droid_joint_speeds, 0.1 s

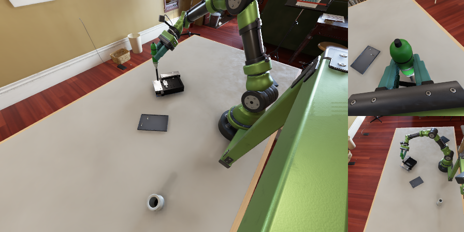R joints 15 34 -4 85 34 90 38, 512 23 205, 25 78 -57, 95 -30 1, 31. Camera 28 444 537, 38 -45 -81, -76 -65 0

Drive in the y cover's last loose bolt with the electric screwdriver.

[0.00, 0.00, 0.00, 0.00, 0.00, 0.00, 0.00, 1.00]
